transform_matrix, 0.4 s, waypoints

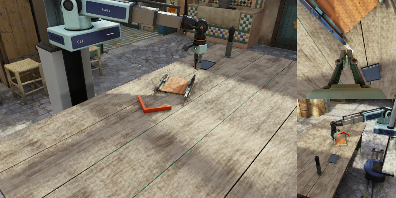R 607 379 84, 0 0 -100, -96 27 0, 5. Base. Camera 1292 -750 610, -60 63 -50, 73 68 0
matrix: -0.273 -0.962 0.001 0.607 -0.962 0.273 -0.002 0.379 0.002 -0.001 -1.000 0.084; gripper: 0.005
base: 0.000 0.000 0.000

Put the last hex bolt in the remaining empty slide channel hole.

matrix: 0.067 -0.998 0.007 0.619 -0.998 -0.067 -0.005 0.342 0.006 -0.006 -1.000 0.084; gripper: 0.002
